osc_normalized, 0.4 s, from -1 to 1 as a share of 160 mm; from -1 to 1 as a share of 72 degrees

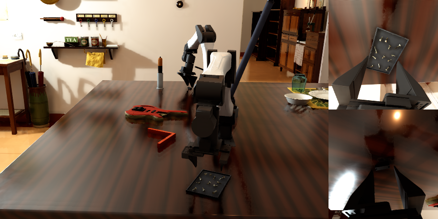R 169 -596 788, 20 12 -97, -51 86 0, 54. L 161 688 819, 0 -1 -100, -96 26 0, 75. Camera 263 1599 1262, 4 -96 -28, -100 -4 1

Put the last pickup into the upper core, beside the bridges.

[-0.001, -0.002, -0.019, -0.003, -0.001, 0.002, -0.45, 0.000, 0.000, 0.000, 0.000, 0.000, 0.000, -1.00]
